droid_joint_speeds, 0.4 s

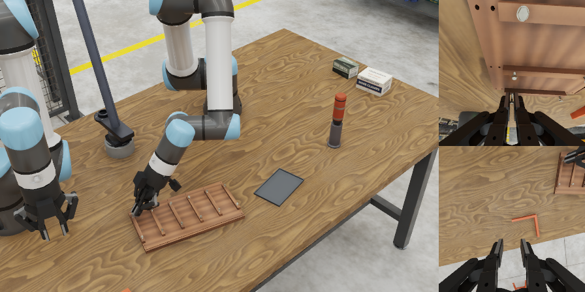R joints -19 -13 108 96 90 -3, 481 -421 301, 1 0 -100, 27 96 0, 30. L joints 40 26 119 160 59 -59, 327 -136 51, -15 -53 -83, 97 -22 -3, 6. Camera 1312 -627 1140, -60 49 -63, 65 76 -2

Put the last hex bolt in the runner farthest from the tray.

[0.00, 0.00, 0.00, 0.00, 0.00, 0.00, 0.65, 0.00, 0.01, 0.00, 0.01, 0.00, 0.00, 0.94]
